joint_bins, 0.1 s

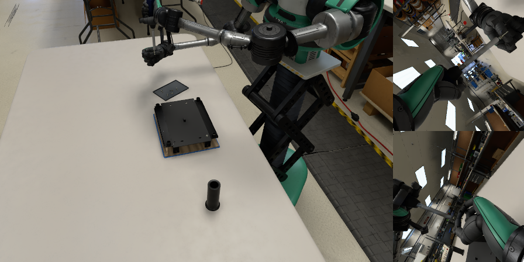R joints 3 23 14 80 130 -63 1, 491 -278 233, 11 94 32, 99 -11 -2, 0, tips 19 40 106, 20 53 107, 7 45 63, -10 43 56, -22 42 51. L joints 87 -4 -88 63 -30 18 18, 531 -326 388, 69 -72 -7, 72 68 13, 0, tips 35 -64 103, 20 -38 67, 6 -37 67, -9 -33 63, -22 -32 60. Torso joints 310. Base. Camera 865 750 819, -36 -64 -68, -88 48 1

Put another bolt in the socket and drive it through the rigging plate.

128 128 128 128 128 128 128 0 128 128 128 128 128 128 128 128 128 128 128 128 128 128 128 128 128 128 128 128 128 128 0 128 128 128 128 128 128 128 128 128 128 128 128 128 128 128 128 128 128 128
